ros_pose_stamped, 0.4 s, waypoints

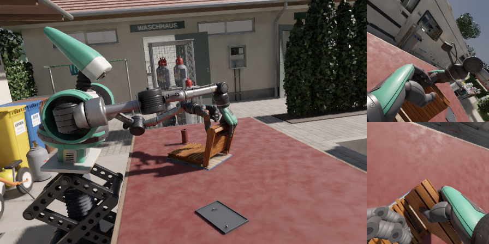R 677 -19 143, -39 31 -87, 78 -39 -49, 0, tips 30 42 122, 21 52 124, 6 47 125, -11 41 119, -27 84 110. L 642 38 229, -7 -99 -14, -100 6 5, 28, tips 16 -24 124, 21 -67 125, 4 -67 125, -12 -68 121, -28 -70 110. Base. Camera 359 -1144 481, 12 97 -22, 99 -14 -9
right_pose: {position: {x: 0.6773, y: -0.0195, z: 0.1430}, orientation: {x: -0.828, y: -0.498, z: 0.088, w: 0.243}}
right_gripper: {position: 0.0000}
right_thumb: {thumb_x: 0.0301, thumb_y: 0.0416, thumb_z: 0.1223}
right_index: {index_x: 0.0207, index_y: 0.0518, index_z: 0.1244}
right_middle: {middle_x: 0.0055, middle_y: 0.0470, middle_z: 0.1246}
right_ring: {ring_x: -0.0112, ring_y: 0.0413, ring_z: 0.1186}
right_little: {little_x: -0.0272, little_y: 0.0841, little_z: 0.1098}
left_pose: {position: {x: 0.6416, y: 0.0381, z: 0.2294}, orientation: {x: 0.530, y: -0.540, z: 0.433, w: 0.490}}
left_gripper: {position: 0.0278}
left_thumb: {thumb_x: 0.0158, thumb_y: -0.0245, thumb_z: 0.1244}
left_index: {index_x: 0.0207, index_y: -0.0675, index_z: 0.1251}
left_middle: {middle_x: 0.0039, middle_y: -0.0671, middle_z: 0.1253}
left_ring: {ring_x: -0.0125, ring_y: -0.0678, ring_z: 0.1214}
left_little: {little_x: -0.0277, little_y: -0.0699, little_z: 0.1095}
base: {forward: 0.0000, left: 0.0000, turn_left: 0.000}

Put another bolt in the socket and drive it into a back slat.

right_pose: {position: {x: 0.6781, y: -0.0186, z: 0.1428}, orientation: {x: -0.828, y: -0.498, z: 0.086, w: 0.242}}
right_thumb: {thumb_x: 0.0232, thumb_y: 0.0807, thumb_z: 0.0986}
right_index: {index_x: 0.0194, index_y: 0.0294, index_z: 0.1133}
right_middle: {middle_x: 0.0052, middle_y: 0.0362, middle_z: 0.1177}
right_little: {little_x: -0.0277, little_y: 0.0847, little_z: 0.1097}
left_pose: {position: {x: 0.6419, y: 0.0368, z: 0.2284}, orientation: {x: 0.527, y: -0.537, z: 0.434, w: 0.496}}
left_gripper: {position: 0.0263}
left_thumb: {thumb_x: 0.0147, thumb_y: -0.0260, thumb_z: 0.1243}
left_index: {index_x: 0.0206, index_y: -0.0675, index_z: 0.1251}
left_middle: {middle_x: 0.0039, middle_y: -0.0675, middle_z: 0.1255}
left_little: {little_x: -0.0272, little_y: -0.0704, little_z: 0.1094}
base: {forward: -0.0001, left: 0.0000, turn_left: 0.000}
